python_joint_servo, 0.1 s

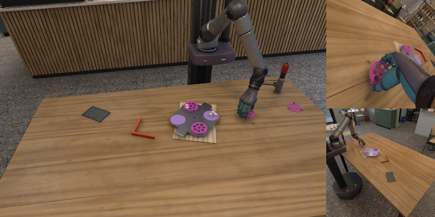R joints -11 54 24 106 90 -52 -34, 517 139 38, 3 2 -100, 71 -71 1, 80, tips 15 0 125, 21 94 125, 4 96 125, -12 92 122, -28 91 109. Torso joints 686. Base. Camera 1454 -401 877, -78 5 -62, 10 99 -4
arm.servo_j([-0.184, 0.936, 0.411, 1.844, 1.578, -0.902, -0.591])
arm.gripper.move(0.080)
arm.move_thumb(0.015, 0.000, 0.125)
arm.move_index(0.021, 0.094, 0.125)
arm.move_middle(0.004, 0.096, 0.125)
arm.move_ring(-0.012, 0.092, 0.122)
arm.move_little(-0.028, 0.091, 0.109)
torso.move(0.686)
base.move(0.000, 0.000, 0.000)

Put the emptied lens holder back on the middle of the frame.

arm.servo_j([-0.105, 0.849, 0.398, 1.923, 1.556, -0.848, -0.641])
arm.gripper.move(0.065)
arm.move_thumb(0.015, 0.006, 0.125)
arm.move_index(0.021, 0.091, 0.126)
arm.move_middle(0.004, 0.093, 0.125)
arm.move_little(-0.028, 0.092, 0.109)
